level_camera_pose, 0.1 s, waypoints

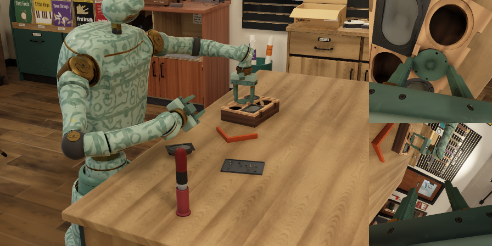R 21 628 1712, 49 0 87, -57 -76 31, 54. L 242 783 2191, 0 100 -1, -90 0 44, 64. Base. Camera 855, -1 38 93, 100 3 0
R505657678549500587443424531054 L560696798500600499410500544064 B500500500

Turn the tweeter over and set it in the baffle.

R505657678548500587443424532054 L560696798500600499410500544078 B500499500
